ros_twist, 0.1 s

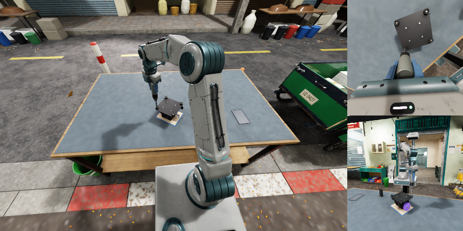R 591 208 290, 0 0 -100, -74 -67 0, 36. Base. Camera -2 143 758, 62 -6 -78, -10 -99 0

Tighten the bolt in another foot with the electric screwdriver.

twist: {linear: {x: 0.000, y: 0.000, z: 0.000}, angular: {x: 0.00, y: 0.00, z: 0.00}}
gripper: {position: 0.026}
cmd_vel: {linear: {x: 0.000, y: 0.000}, angular: {z: 0.00}}
